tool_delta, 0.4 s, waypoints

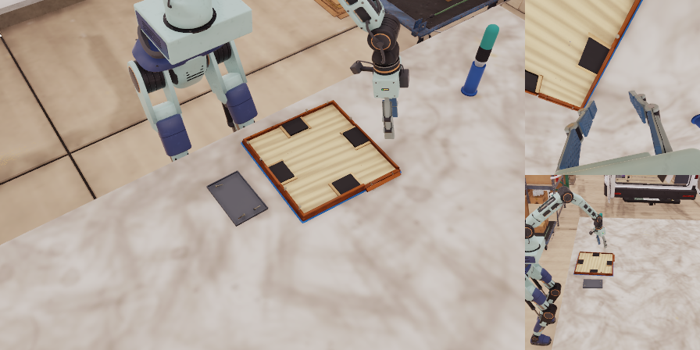R 332 1019 1007, 22 97 -6, 26 0 97, 73. Base. Camera 1099, -1 78 63, 100 1 0

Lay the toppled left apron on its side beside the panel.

R497449501505508528526 B500500500
